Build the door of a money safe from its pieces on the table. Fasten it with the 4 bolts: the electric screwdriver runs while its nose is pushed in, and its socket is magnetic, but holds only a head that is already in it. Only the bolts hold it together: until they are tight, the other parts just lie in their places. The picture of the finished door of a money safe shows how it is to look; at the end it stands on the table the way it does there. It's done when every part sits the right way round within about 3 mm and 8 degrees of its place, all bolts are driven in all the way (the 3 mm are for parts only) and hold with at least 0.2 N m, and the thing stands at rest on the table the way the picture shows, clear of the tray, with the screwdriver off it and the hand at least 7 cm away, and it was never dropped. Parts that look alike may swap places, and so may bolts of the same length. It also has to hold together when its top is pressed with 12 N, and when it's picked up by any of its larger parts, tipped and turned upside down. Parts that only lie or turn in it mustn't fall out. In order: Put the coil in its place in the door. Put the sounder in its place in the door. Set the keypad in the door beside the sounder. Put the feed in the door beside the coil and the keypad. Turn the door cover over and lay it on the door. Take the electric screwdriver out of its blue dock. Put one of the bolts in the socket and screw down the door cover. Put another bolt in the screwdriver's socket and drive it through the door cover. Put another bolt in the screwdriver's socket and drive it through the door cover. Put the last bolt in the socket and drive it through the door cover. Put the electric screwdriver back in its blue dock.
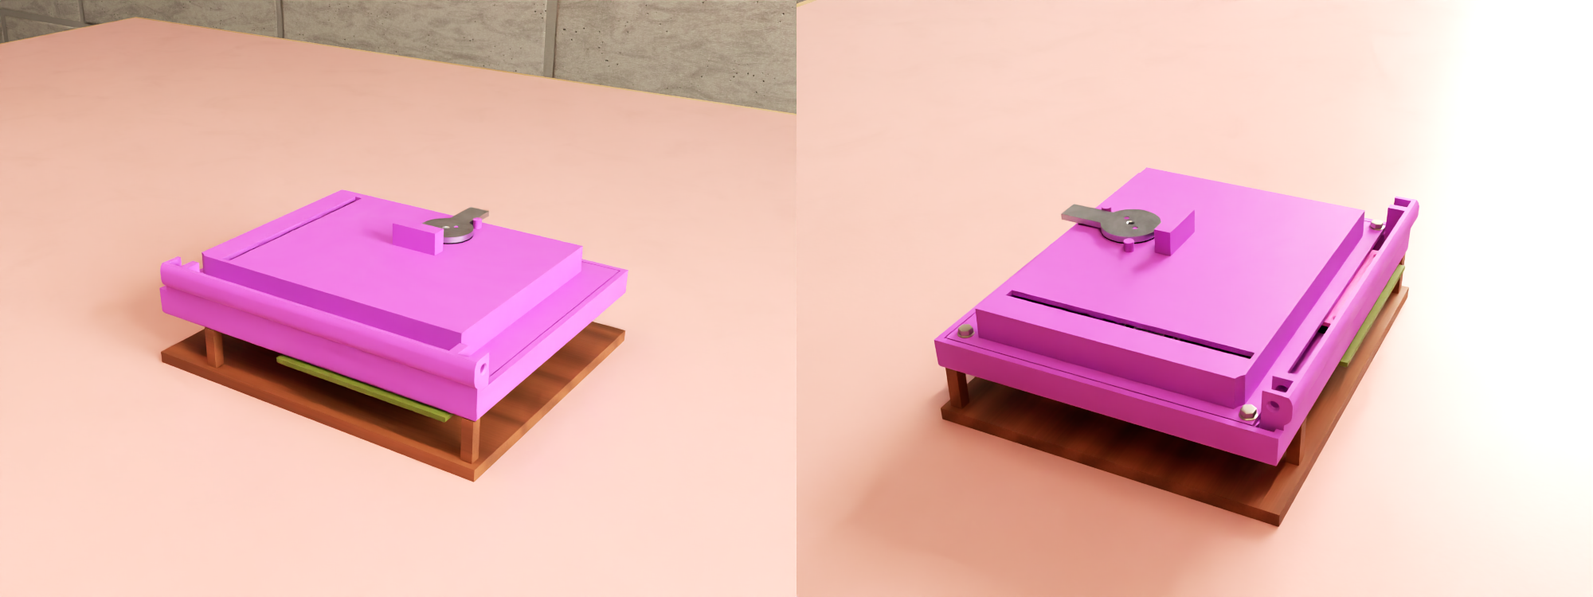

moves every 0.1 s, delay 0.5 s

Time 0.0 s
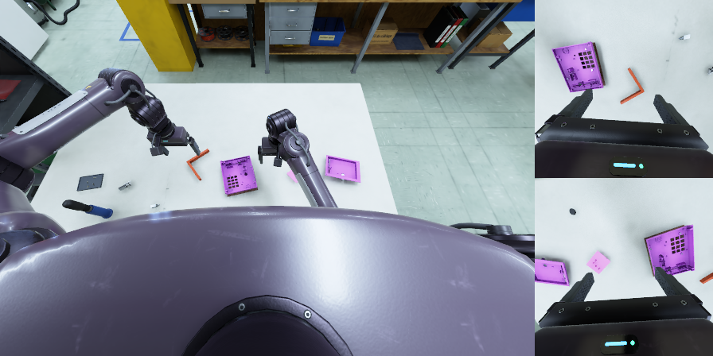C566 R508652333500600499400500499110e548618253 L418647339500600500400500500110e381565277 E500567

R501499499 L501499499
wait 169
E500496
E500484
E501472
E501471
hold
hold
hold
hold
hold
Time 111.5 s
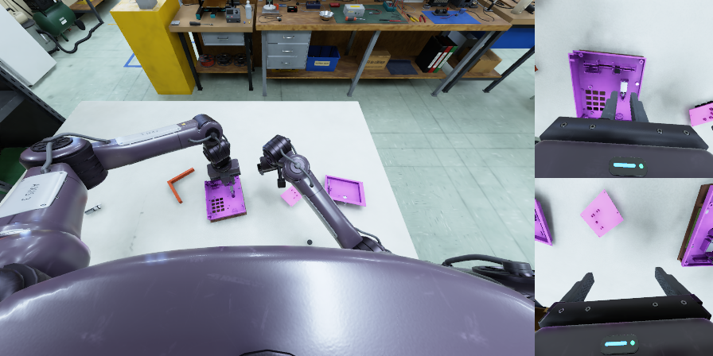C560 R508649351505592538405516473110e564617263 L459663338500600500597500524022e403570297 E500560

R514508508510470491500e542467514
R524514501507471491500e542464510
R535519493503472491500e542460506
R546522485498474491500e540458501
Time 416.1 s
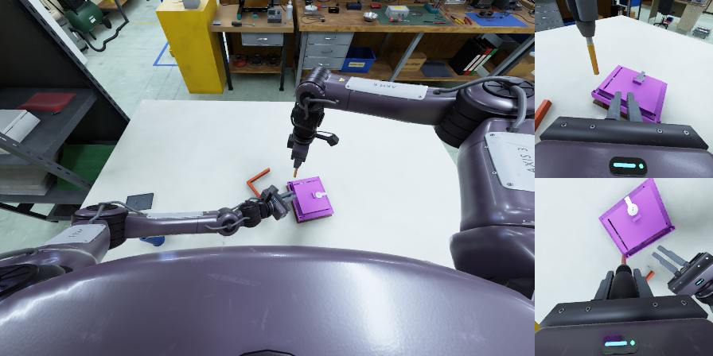C560 R528637346501600500473501404034e586548306 L524662324572547551559496420009e405600275 E500560

R543497500 L492505503471477494500
R540499499 L491508501470474495500
R537498499 L490507502470472496500
R527498499 L490507501472471496500
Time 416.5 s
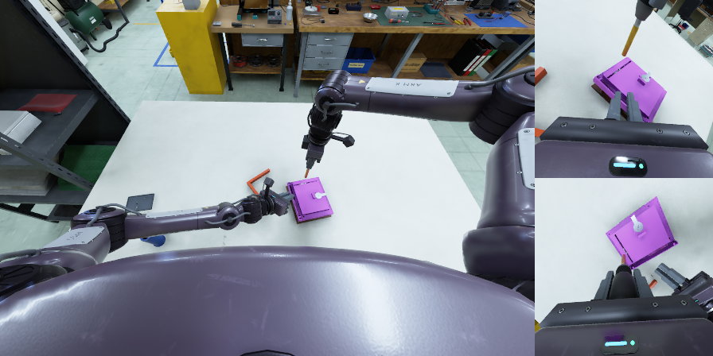C560 R541636346501600501473501404034e592540302 L522664324566558548573467440009e405600274 E500560

R516498499 L490506501474470497500
R507498499 L489506501475469498500
L489506501475467499500
L489507501477466501500
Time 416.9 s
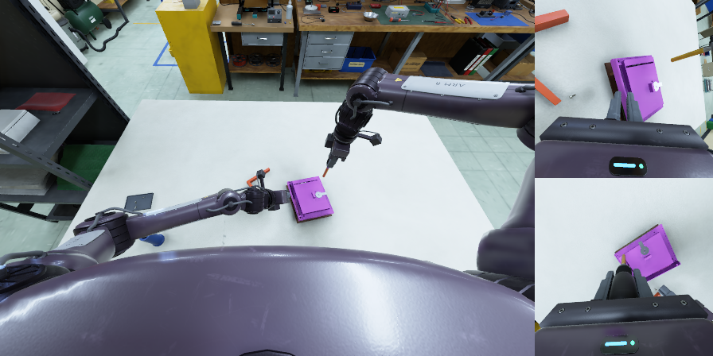C560 R561635346501600500473501404034e604538293 L518667326553575538582443498009e408604271 E500560

L491506501479466502500e538514491
L491505501481466502500
L490505501483466503500
L489506501484464505500
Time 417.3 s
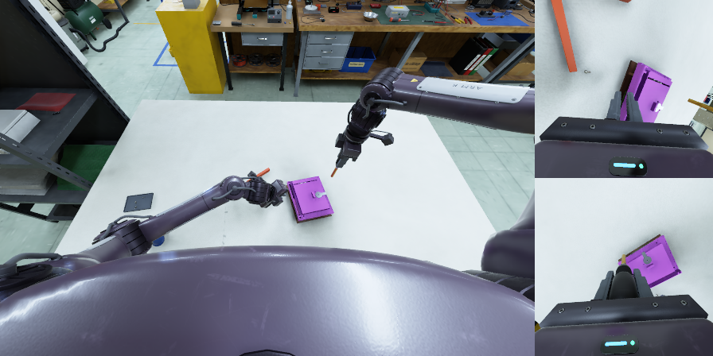C560 R566635346501600500473501404034e607538291 L513670327540587529567451556009e417611267 E500560

L489506501484462506500
L490506500486463507500
L491505500489465508500
L491506500492471507500
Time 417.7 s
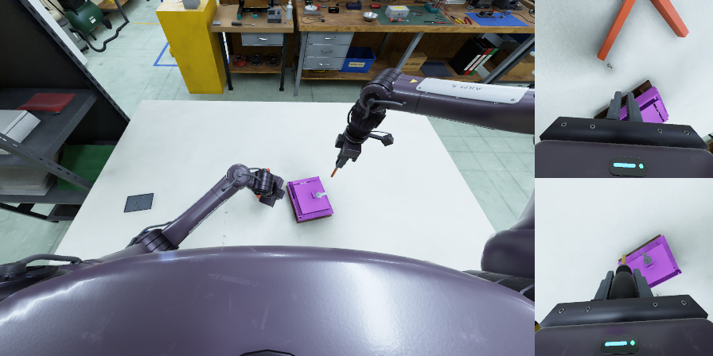C560 R566636346501600500473501404034e606538291 L509673328525595518528475593009e432617263 E500560

L493509500494477506500
L495511500496485504500
L497511501499492502500
L497510500500497501500
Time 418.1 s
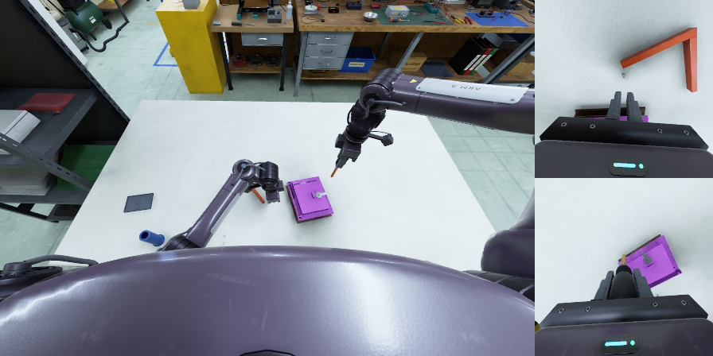C560 R566636346501600500473501404034e606538291 L505676328508600506474496597009e449618260 E500560

L498506499
L499502499
hold
hold
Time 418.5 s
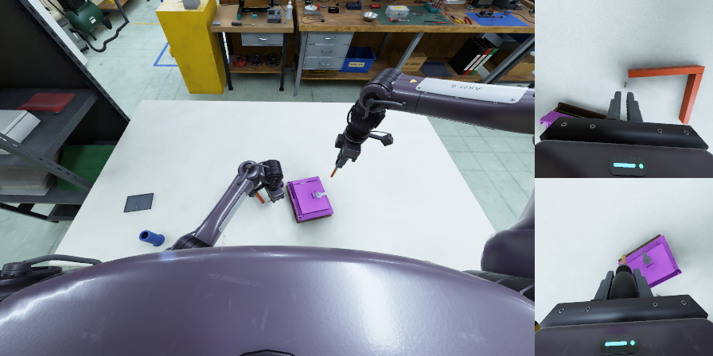C560 R566636346501600500473501404034e606538291 L503680329501600500452500588009e451617261 E500560

hold
hold
hold
hold
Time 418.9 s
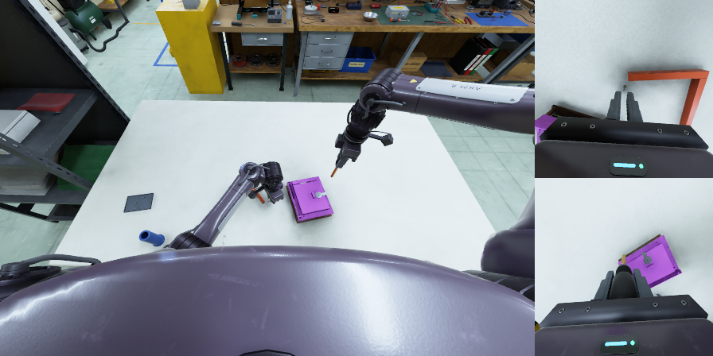C560 R566636346501600500473501404034e606538291 L503683329500600501451500587009e450617262 E500560

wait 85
L499500499
L499501499500501500500
L499502499500503500500
L499504499500504500500
L499505499500504500500
L500505498500505500500
L500504498500504500500
L499503499500503500500
L499502499500502500500
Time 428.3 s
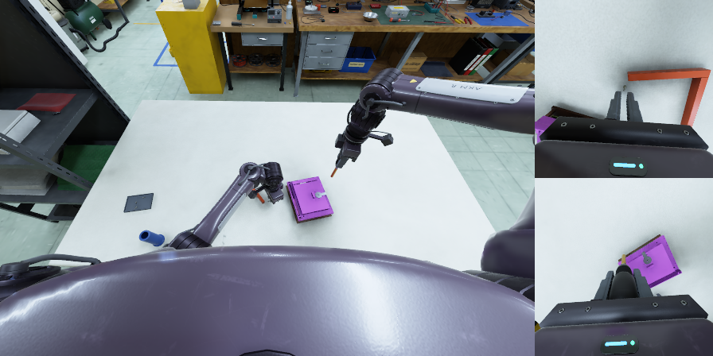C560 R566636346501600500473501404034e606538291 L503684329500600500454500589009e449617263 E500560

L500502499
L500502499
L499501499
L498501499
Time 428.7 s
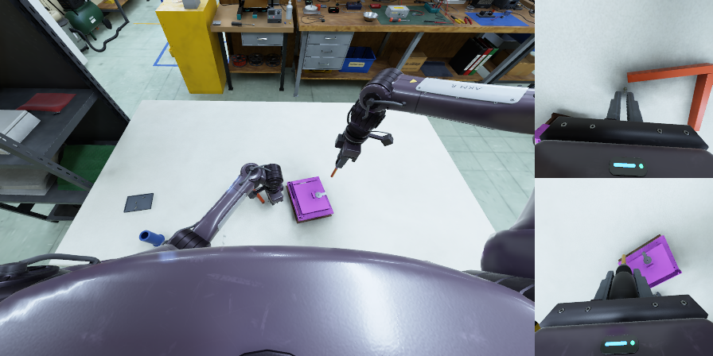C560 R566636346501600500473501404034e606538291 L503686329500600500459500591009e448616264 E500560

L499501499
L499501499
L499499499
hold
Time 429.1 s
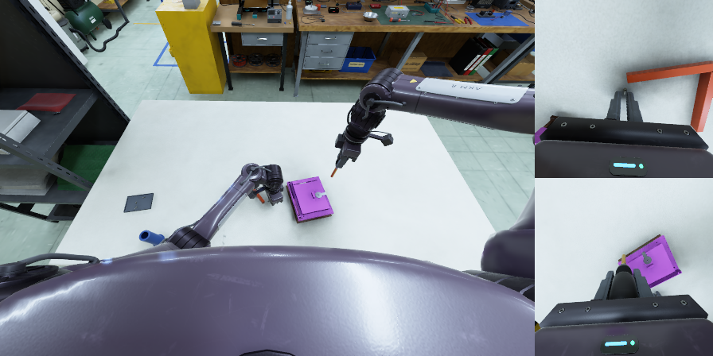C560 R566636346501600500473501404034e606538291 L503687329500600500460500592009e448616265 E500560

hold
hold
hold
hold
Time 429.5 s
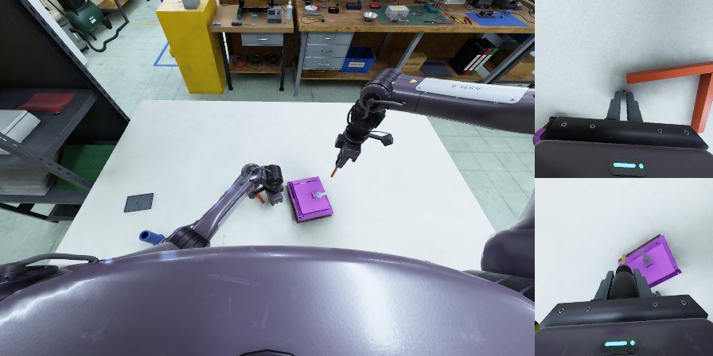C560 R566636346501600501473501404034e606538291 L503687329500600500460500592009e448616265 E500560

hold
hold
hold
hold
L499499499500500500490
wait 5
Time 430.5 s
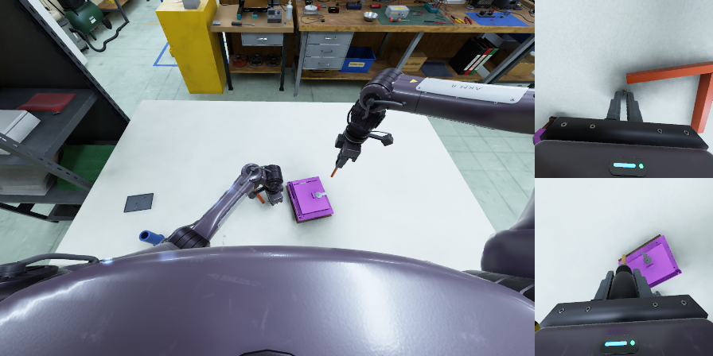C560 R566636346501600500473501404034e606538291 L503687329500600500460500592009e448616265 E500560

hold
hold
hold
hold
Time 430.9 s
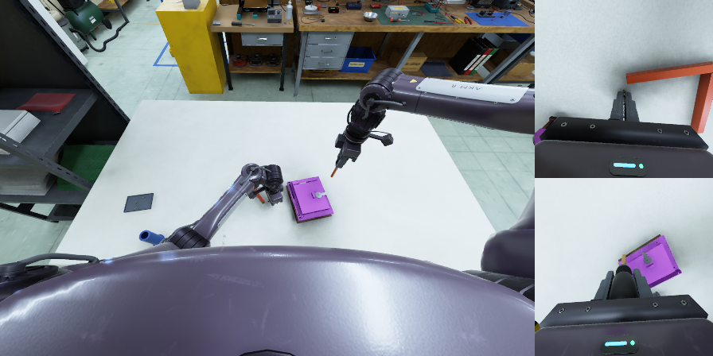C560 R566636346501600500473501404034e606538291 L503687329500600500460500592002e448616265 E500560

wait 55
Le502501497
Le504503491
Le504504489
Le504503490
Le503502491
hold
Le503501495
L499497499
